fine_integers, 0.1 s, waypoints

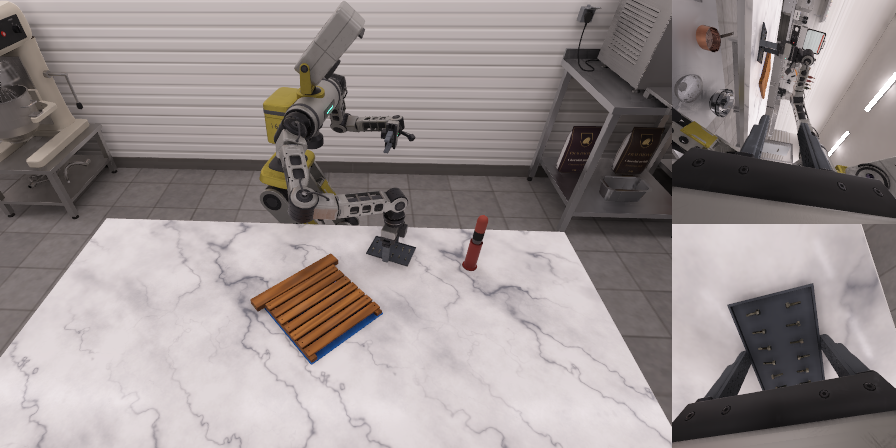R 440 -329 20, 0 0 -100, 12 99 0, 96. L 310 142 140, 0 -100 1, 0 1 100, 40. Base. Camera 585 -1324 987, -25 72 -65, 95 31 -1
43967,-32867,1968,1831,31353,5,9581,30978,14159,13960,15623,-27,2,4030,0,0,0

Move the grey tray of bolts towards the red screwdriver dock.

43998,-32874,1629,1991,31357,61,8575,30990,14172,14022,15618,-31,7,4030,0,0,-5
